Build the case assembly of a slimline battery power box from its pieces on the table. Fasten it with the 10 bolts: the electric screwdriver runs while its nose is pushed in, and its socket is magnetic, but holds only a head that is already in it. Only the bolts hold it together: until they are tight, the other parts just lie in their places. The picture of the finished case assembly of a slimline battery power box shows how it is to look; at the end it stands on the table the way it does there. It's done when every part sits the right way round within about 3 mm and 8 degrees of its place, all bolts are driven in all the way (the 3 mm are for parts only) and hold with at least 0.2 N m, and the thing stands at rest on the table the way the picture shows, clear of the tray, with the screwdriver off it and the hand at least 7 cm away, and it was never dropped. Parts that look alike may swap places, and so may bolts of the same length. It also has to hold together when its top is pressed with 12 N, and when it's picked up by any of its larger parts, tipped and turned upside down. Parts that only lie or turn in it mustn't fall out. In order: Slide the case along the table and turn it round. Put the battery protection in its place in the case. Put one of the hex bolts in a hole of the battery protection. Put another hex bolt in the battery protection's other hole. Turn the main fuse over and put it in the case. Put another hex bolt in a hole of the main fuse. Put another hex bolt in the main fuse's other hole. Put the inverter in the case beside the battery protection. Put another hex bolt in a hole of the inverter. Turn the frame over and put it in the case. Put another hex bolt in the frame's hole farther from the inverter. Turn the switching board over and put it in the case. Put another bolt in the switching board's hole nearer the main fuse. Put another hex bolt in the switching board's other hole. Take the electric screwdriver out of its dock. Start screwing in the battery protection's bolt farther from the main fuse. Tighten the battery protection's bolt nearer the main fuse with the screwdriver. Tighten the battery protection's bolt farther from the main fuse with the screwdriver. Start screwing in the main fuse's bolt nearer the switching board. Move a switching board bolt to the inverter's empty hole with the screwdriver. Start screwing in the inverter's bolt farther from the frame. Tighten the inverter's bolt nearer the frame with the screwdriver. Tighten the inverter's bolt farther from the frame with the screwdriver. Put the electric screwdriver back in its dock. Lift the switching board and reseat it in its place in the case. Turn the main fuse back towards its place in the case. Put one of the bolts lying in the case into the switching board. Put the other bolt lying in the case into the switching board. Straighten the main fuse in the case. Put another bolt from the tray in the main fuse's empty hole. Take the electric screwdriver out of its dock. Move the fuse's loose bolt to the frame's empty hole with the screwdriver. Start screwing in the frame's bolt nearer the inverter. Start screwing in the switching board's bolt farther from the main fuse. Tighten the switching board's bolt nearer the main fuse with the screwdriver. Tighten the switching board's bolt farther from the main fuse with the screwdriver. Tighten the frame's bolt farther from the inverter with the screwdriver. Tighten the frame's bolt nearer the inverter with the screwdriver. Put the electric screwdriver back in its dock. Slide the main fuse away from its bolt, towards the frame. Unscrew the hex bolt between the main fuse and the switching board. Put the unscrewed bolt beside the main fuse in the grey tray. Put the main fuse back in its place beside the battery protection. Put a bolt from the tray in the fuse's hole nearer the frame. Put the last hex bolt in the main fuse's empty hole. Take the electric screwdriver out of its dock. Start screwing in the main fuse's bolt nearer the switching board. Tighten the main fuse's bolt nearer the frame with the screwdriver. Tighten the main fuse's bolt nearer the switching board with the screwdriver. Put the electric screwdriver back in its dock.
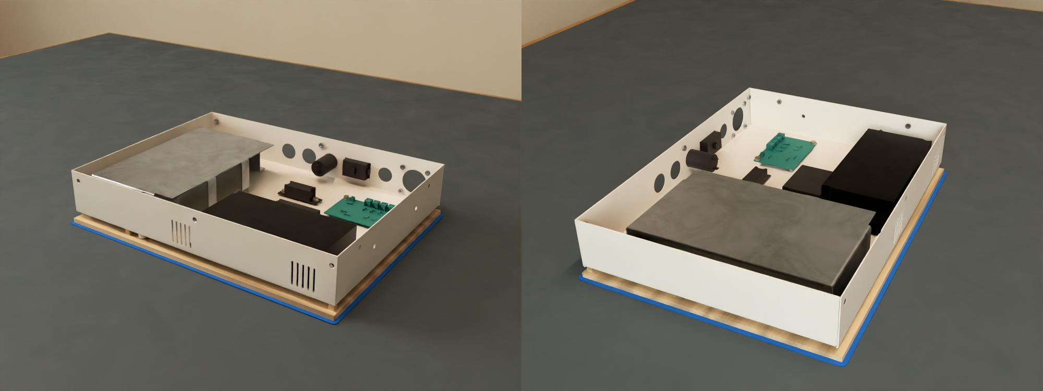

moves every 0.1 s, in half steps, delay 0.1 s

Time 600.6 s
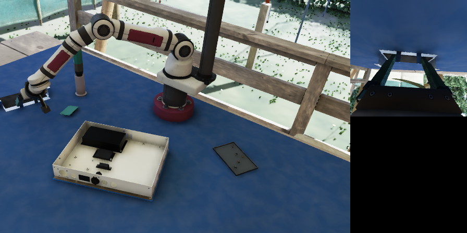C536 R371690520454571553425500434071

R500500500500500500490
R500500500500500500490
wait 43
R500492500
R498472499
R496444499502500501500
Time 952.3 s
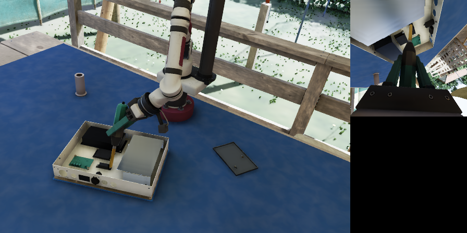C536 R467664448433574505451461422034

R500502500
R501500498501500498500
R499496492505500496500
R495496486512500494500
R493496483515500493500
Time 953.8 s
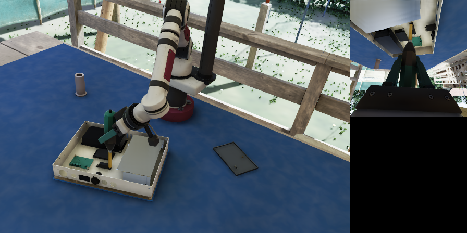C536 R463661438444575534447498415034

R497500493
R498500496497498500500
R500500497
hold
hold
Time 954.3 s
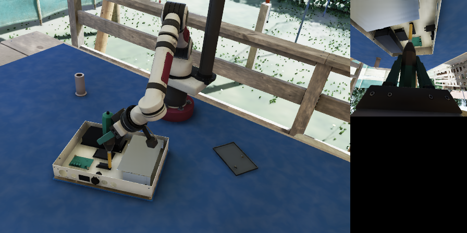C536 R463660437445575535447501415034

hold
hold
R500490497
R500474497
R500466500
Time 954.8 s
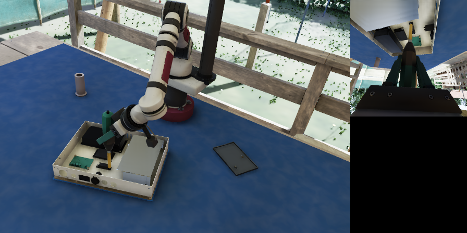C536 R463659437444576534447500415034

R503470500500498500500
R503480500
hold
hold
hold
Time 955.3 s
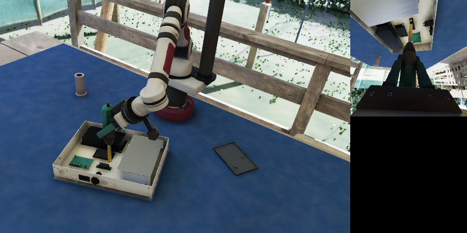C536 R463654437444576534448500415034

hold
hold
hold
hold
hold
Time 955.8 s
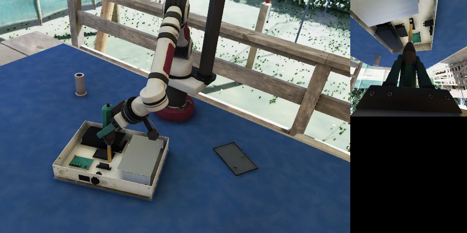C536 R463654437444576534448500415034

hold
hold
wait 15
R501506506
R504516515
R505520516
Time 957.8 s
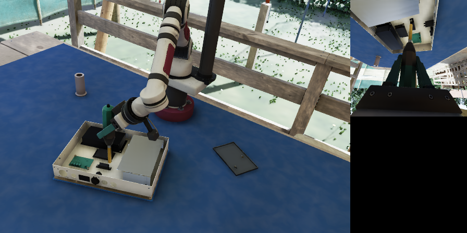C536 R463655438444576534448500414034

R504518508
R503514502
R502510501
R500508500
R500506500
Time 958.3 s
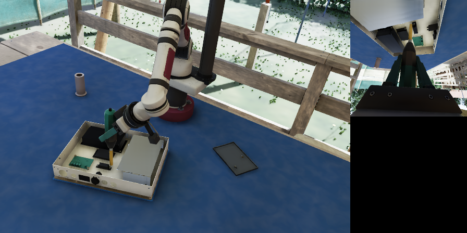C536 R464660439444576534448500415034

R500504500
hold
hold
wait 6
R500498497
R500500497
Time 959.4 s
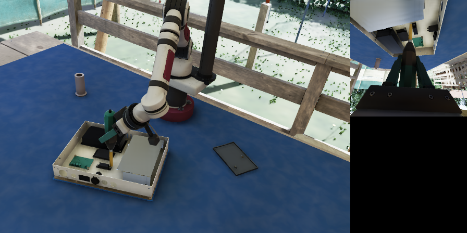C536 R464661439444576534448500415034

R500500497
hold
R500498497
hold
hold
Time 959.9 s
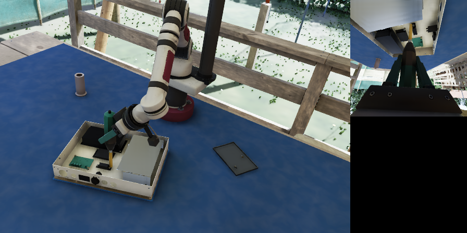C536 R464661439444576534448500415034

R501498498
hold
hold
R500498503
R502494504
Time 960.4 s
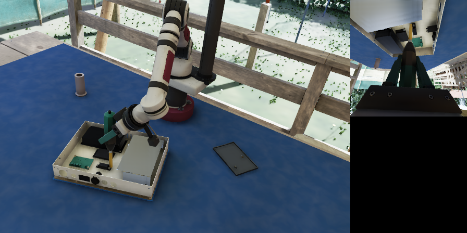C536 R464661439444576534448500415034

R502488501
R501486498
hold
hold
hold
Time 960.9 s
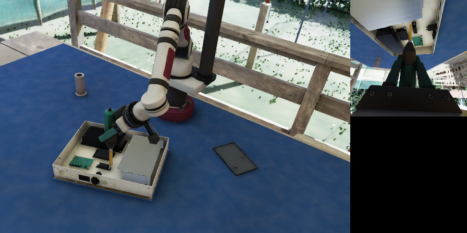C536 R464659439444576534448500414034

hold
hold
hold
hold
R500494500
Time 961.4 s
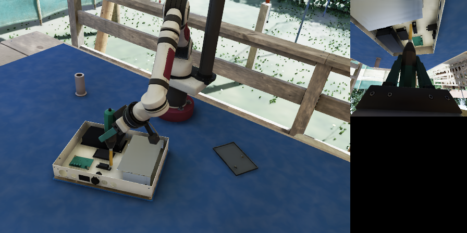C536 R464659439444576534448500415034

R500482497
R499474492
R498476489
R498482489
hold
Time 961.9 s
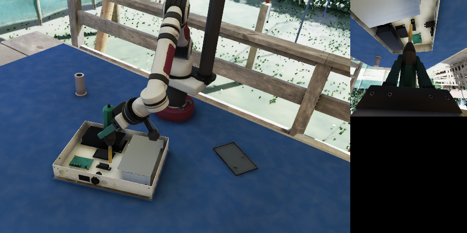C536 R463655437444576534448500415034

hold
R500498500
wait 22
R501498496502498501500
R500500490506498502500
R499502487512500501500
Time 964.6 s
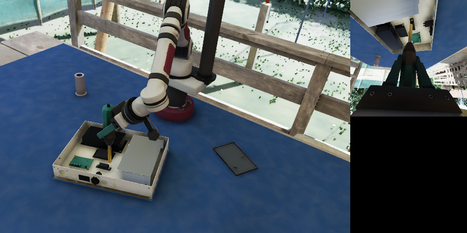C536 R463654436444575534448500414034

R499502487512500501500
R502502487512500501500
R502502487512500501500
R499504487509500501500
R499504487509500501500
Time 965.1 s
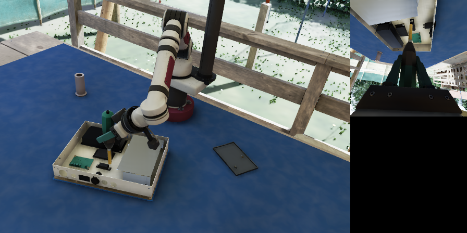C536 R463655433443571542448509415034

R501502488509500501500
R501502488509500501500
R501502488509498501500
R501502488509498501500
R501502488509500501500
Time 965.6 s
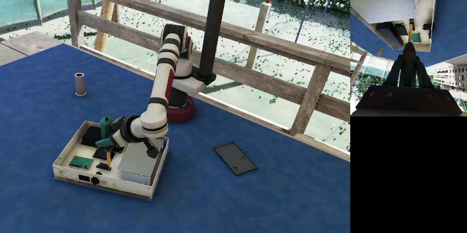C536 R463656430442566548448516416034

R500502490509500501500
R500502490507500500500
R500502490507500500500
R499502492507500500500
R500502493506500502500
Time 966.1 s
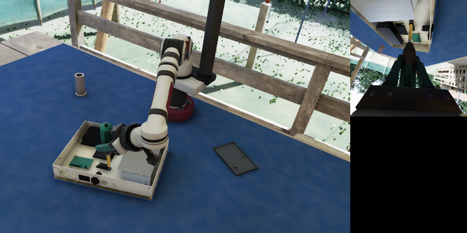C536 R464657427442562553448522418034

R500500493506500502500
R500502493504500501500
R499502494504500501500
R499500494504500501500
R500504497504500501500
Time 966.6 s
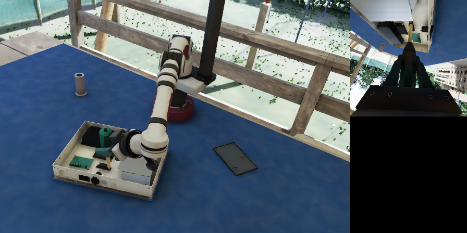C536 R464658425442558557447526419034

R500512503
R501512506
R499508504
hold
R499500502
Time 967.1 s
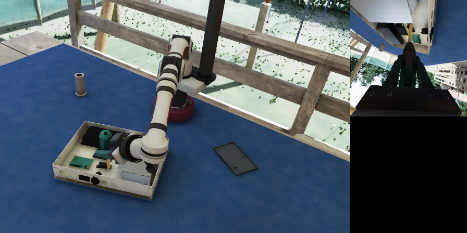C536 R464660426442557558447527420034

hold
hold
hold
hold
hold
